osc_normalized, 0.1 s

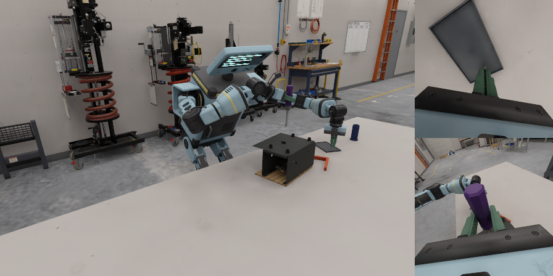R 546 61 359, 19 91 -38, 98 -21 -1, 27. L 574 439 35, -1 2 -100, 90 44 0, 2. Base. Camera 1352 -924 624, -79 50 -35, 54 84 -4

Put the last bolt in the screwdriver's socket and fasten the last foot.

[0.022, 0.115, 0.055, -0.002, -0.006, -0.101, 1.00, -0.004, -0.035, 0.039, 0.067, 0.018, -0.173, 0.94, 0.000, 0.000, 0.000]
